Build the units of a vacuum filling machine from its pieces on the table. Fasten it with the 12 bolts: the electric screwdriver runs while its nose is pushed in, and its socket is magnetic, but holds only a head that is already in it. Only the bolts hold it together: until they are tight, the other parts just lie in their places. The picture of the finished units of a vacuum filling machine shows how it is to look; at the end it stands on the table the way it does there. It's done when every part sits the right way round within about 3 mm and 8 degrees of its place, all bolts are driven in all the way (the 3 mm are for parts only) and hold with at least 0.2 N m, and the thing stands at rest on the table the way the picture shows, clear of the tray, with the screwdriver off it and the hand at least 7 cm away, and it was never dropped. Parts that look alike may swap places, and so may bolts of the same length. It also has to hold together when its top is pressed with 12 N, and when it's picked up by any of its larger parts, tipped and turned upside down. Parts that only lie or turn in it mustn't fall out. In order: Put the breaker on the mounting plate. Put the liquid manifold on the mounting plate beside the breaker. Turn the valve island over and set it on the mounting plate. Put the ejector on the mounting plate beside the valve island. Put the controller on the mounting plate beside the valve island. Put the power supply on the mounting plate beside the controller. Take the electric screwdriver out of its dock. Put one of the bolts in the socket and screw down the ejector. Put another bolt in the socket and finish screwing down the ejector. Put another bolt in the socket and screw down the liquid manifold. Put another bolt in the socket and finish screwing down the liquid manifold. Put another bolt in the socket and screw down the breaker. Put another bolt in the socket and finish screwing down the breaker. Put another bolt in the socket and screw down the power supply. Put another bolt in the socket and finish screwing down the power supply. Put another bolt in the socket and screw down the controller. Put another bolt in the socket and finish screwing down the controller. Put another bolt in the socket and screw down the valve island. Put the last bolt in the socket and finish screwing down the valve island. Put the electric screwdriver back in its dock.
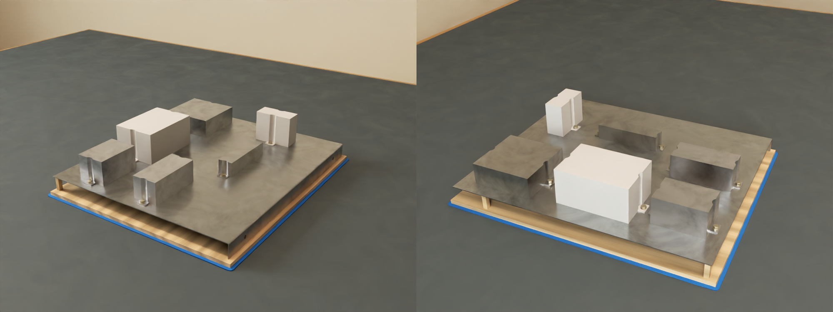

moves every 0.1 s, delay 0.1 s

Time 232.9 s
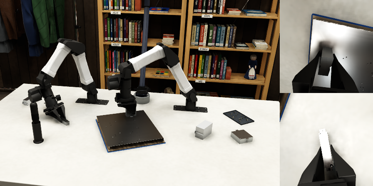C524 R404701597543584468434506425020 L496693611499600501527501404033

hold
hold
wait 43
L500499500499501500506
R500497499499500499500 L500498500
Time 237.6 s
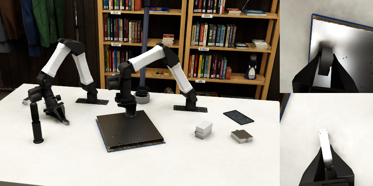C524 R404701597543584468434506425020 L496693612499600501527501404036

R501492498498500498500 L501496499500500500497
R502484498 L501490499
R502477498497500498500 L500485500
R504476494494497501500 L500480501
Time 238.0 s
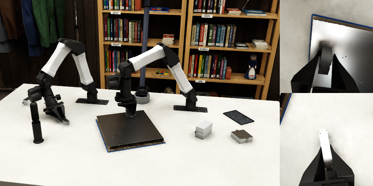C524 R404698598543584468434506425020 L496690611499600501527501404036

R507480487490491504500 L501475501
R510485484487488506500 L501469500501498501500
R512489483485486506500 L502465498502495501500
R512491483485485506500 L501470498503490503500
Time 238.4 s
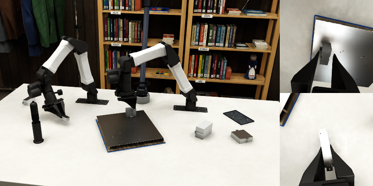C524 R406693594541584464443493418020 L496681611499600501528502404036

R512492483485485506500 L502482496505484504500
R513492483485486507500 L501491495506481505500
R514492483485486507500 L501495494506480506500
R514492484485486507500 L501495494506481506500
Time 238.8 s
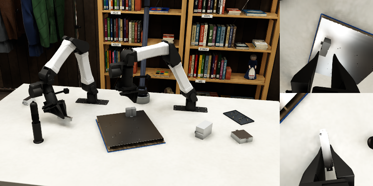C524 R410692589539582458461474412020 L496674610493599507546509412036

R515492485485485506500 L500495494507481506500
R515491485485485506500 L500495493508480505500
R515491484484485506500 L500495493508480505500
R516491485484486506500 L500494493507481505500
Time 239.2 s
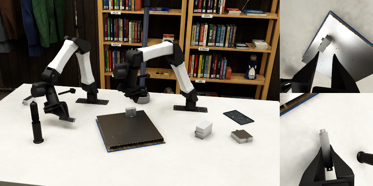C524 R414690584539579452481456412020 L497673607483598513566521428036

R516491485484486507500 L500493493507481506500
R517490486485486507500 L500493492508481506500
R517490486485485506500 L501493492508481506500
R517490486484485506500 L501492491508481505500
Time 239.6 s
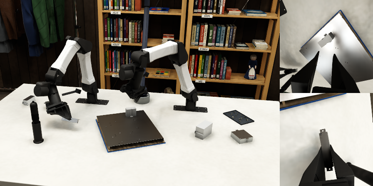C524 R419689579540574446502441419020 L497670604472595516579532449036

R517489486484485506500 L501491490508481505500
R517489485484485507500 L500490489509481506500
R518488486484486506500 L501490488509481506500
R518487486483486506500 L501489488509481506500
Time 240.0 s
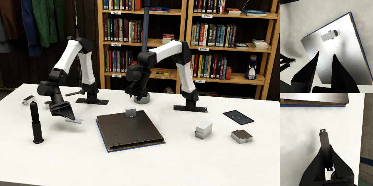C524 R425687575543569442523430433020 L497667601462591518587542473036

R519487487483485506500 L502489489509481506500
R519487488483485507500 L503487489510482506500
R520487489483485507500 L503487488510482506500
R520487489483486506500 L504486487510482506500
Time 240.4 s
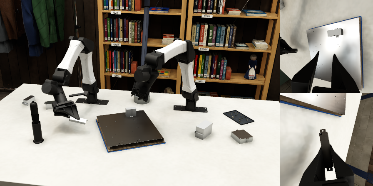C524 R431685571547563438541422453020 L498663596451585518586550500036

R521487489483486506500 L504486486510482507500
R521486490483486506500 L505485486511482507500
R521486490483486506500 L505485485511483507500
R521485491482486506500 L506485485511483507500
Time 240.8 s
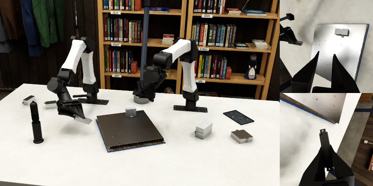C524 R438682568552556435555420475020 L500658591440578516579556526036

R521485491482486506500 L507485485511483507500
R522484492482486506500 L509484485511483508500
R522484492482486506500 L511484484511484508500
R523483493482486506500 L512483484512484508500
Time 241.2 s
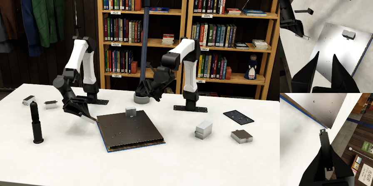C524 R445679566558548434564423501020 L503653585429570512565557550036

R523483493481486506500 L512482484512484508500
R523483494481487506500 L513482484512485509500
R523483495481487505500 L514482484512485509500
R524482496481487505500 L516482485513486509500
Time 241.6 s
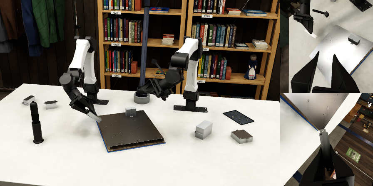C524 R453675564564540435569432526020 L508646579420560507547554570036

R524482496480487505500 L517482486513486509500
R524481496480487505500 L508489490510489508500
R524481496480487505500 L496497494506493505500
R524481497479487505500 L490503497503497502500
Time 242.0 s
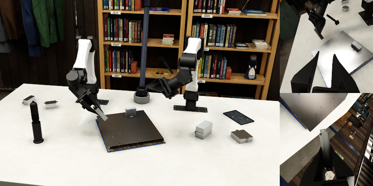C524 R461671564572532438567445549020 L512641575414551501529547584036

R524480498479488505500 L491503499
R524479499479488504500 L495502500
R524478501479488504500
R524478502478488504500
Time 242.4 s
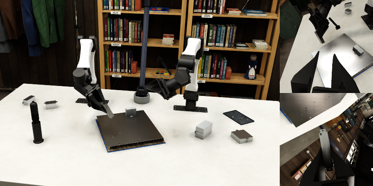C524 R470666564578523443562462569020 L509642574413550501527546585036

R524477503478489504500
R524477503478489503500
R524476504477489503500
R523476505477489503500
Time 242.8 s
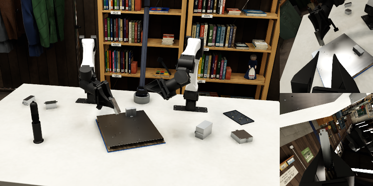C524 R478661565585515449553483583020 L509642574413550501527546585036

R523476506477490503500
R523476507477490502500
R523475508477490501500
R524474509476490501500
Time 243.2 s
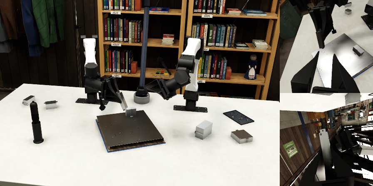C524 R486655568590507458542506591020 L509642574413550501527546585036

R524474510476491501500
R523474512476491500500
R522474513477491500500
R519475512479493500500
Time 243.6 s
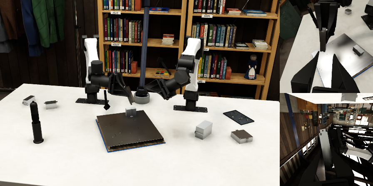C524 R495649573595499468531528591020 L509642574413550501527546585036

R515478509481494499500
R510481506485496499500
R506484504489497499500
hold
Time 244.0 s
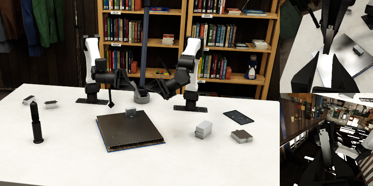C524 R500644576597495475525542587020 L509642574413550501527546585036

hold
R501490499494500498500
hold
hold
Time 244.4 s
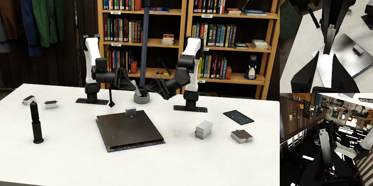C524 R500644577597495476524544587020 L509642574413550501527546585036

hold
R500491499
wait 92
L499501500
L498501500
L497502500
L494504501499499500500
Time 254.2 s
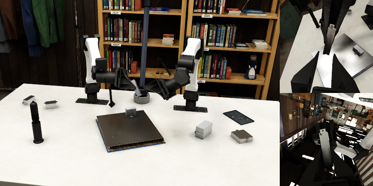C524 R500644577597495476524544587019 L509642574413550501527546585036

L491506501
L488508501499498499500
L488508500
L488508500
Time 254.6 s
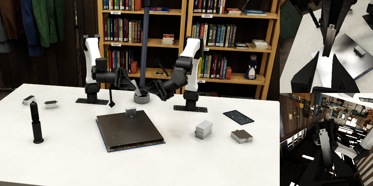C524 R500644577597495476524544587019 L505645575414550499526546585036

L489508500
L491507500
L493505500
L496503500
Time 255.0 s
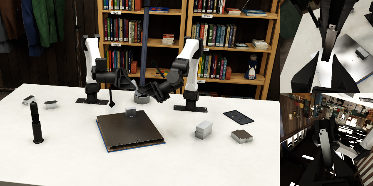C524 R500644577597495476524544587019 L501647575414550499526546585036

L497502500
hold
L499501499
L500501499500500500463
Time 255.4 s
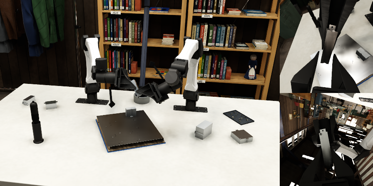C524 R500644577597495476524544587019 L501648575414550499526546585036

hold
hold
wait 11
R500493499496500499500 L500499500
R499496500498500500517 L499497501500501502500
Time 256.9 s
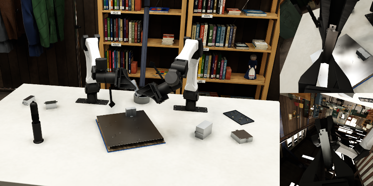C524 R500644577597495476524544587019 L501648575414550499526546585019

R500499500499500500500 L499495502
R501501500501500500500 L499493502500501503500
R500502500
L498493502
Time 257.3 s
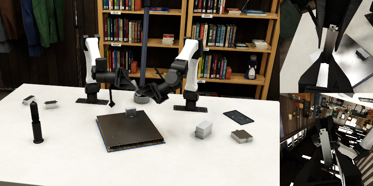C524 R500644577597495476524543587036 L501648575414550499526546585019

hold
L498493501499502504500
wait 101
R496499500
R490499501 L499494502500501503500
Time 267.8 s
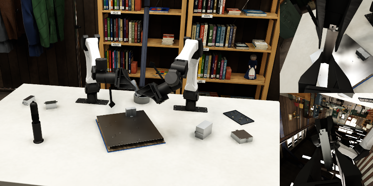C524 R500644577597495476524543587036 L501648575414550499526546585019

R481500502501501500500 L502497506501501501500
R472502500502503500500 L505502511502502498500
R466504490506508500500 L510509521504502494500
R462506478510513500500 L516516531507502489500
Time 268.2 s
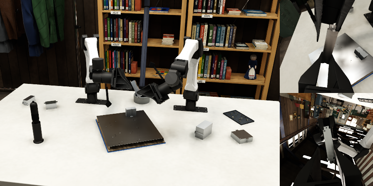C524 R492645577596496474526542587036 L502650577416554500528543586019

R461508472513516500500 L519520534507503486500
R461508472513517500507 L517520532506505485500
R460508474513517500500 L513519527503506485500
R459509476514517500500 L510517523502508484500
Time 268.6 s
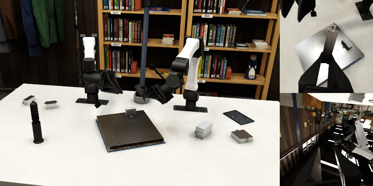C524 R478647567589502454543528586043 L509660589430570508539528588019

R458509478514517500500 L509515520500510485500
R457510481513517500500 L508512517500512486500
R456510484513517499500 L507509513499513486500
R455510486513517499505 L506508510498513487500
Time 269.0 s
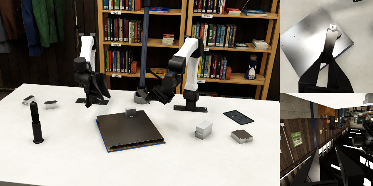C524 R462651559577511437561514578043 L514667596450585516555517581019

R456511489514517498500 L505506507498514488500
R456511492514517498500 L503506504498515488500
R456512496513517498500 L501505501497515489500
R455513498513517499500 L499505499496516489500
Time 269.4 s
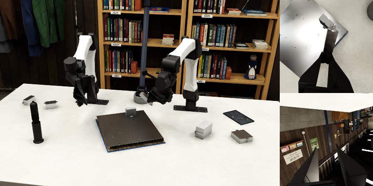C524 R446655555562522425577501564048 L517670598471593520572508569019

R456514501514517498500 L497505497496516490500
R455515503514517498504 L494505494495517490500
R455515505514517497500 L489506489494517491500
R456515507514516497500 L483508485493517493500
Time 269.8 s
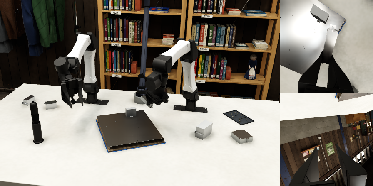C524 R429660555545535418589490545052 L516673595490598517585500552019

R458514510514516497500 L474512479492517495500
R459514513514516497500 L467517475490516497500
R460514516514516497500 L470522478491513499500
R460515519514517497504 L478525485494509500500
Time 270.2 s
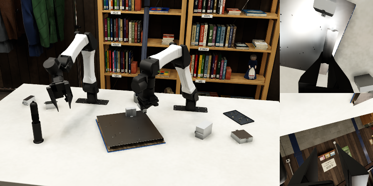C524 R413665558529548417595481523052 L507679586500600505594499533019

R461515521514517496500 L487525493
R463515522514516496500 L494524498
R465515524514516495500 L498520501
R466515527514516495500 L499516502501501500500
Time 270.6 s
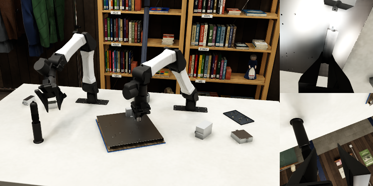C524 R399671566515562423597474498056 L502688583500600501596500528019

R469514529514515495500 L500510502
R470514530515515495500 L500505502
R472514531515515495500
R474514533515515495500 L500500502
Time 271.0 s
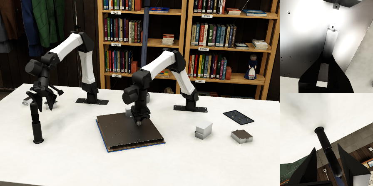C524 R387676576504575434592471474056 L502692583500600501596499527019

R476514535514515494500
R478513536514515493500
R481512537515515493500
R484511538515514493500
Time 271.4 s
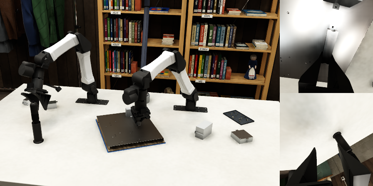C524 R378681589499586448583471452056 L502692583501600501596499527019

R486510540515514493500
R488508540515514492500
R489507541515514492500
R491506541515513491500
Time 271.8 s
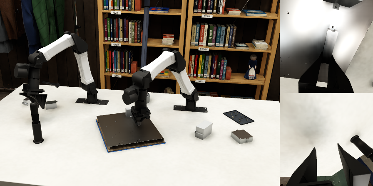C524 R373684604500594466570476432056 L502692583501600501596499527019

R493505541515513491500
R495504541515513490500
R497503541514513490500
R498502541514512490500
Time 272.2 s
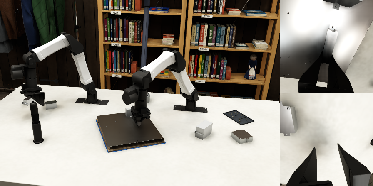C524 R370686619507598484555483418056 L502692583501600501596499527019

R500500541514512489500
R502499541514512489500
R505500540514511489500
R506502536513510490500
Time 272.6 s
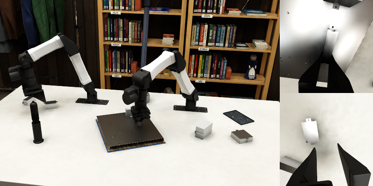C524 R370686634519598500539492408056 L502692583501600501596499527019

R505509525509507492500
R503514512
R502514504
R501509501
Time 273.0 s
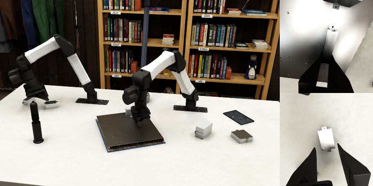C524 R372690642528596508532499405056 L502692583501600501596499527019

R501505501
hold
R500501500
hold
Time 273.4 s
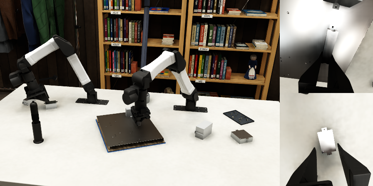C524 R372691642528596508532499405056 L502692583501600501596499527019

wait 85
L499500501
L499503501501500502500
L499504501
L498504502502501502500
hold
